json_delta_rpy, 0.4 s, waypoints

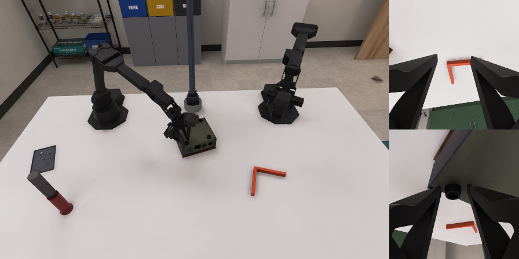R 334 -36 85, 20 32 -93, -85 53 0, 31. L 305 348 183, 22 -12 -97, 45 89 -1, 40. Camera 974 6 810, -70 0 -71, 2 100 -2

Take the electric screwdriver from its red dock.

{"right": {"position": {"x": 0.0, "y": -1.6, "z": 12.3}, "rotation": {"roll": 0.0, "pitch": 0.6, "yaw": -0.5}}, "left": {"position": {"x": 0.1, "y": 0.0, "z": 0.1}}}
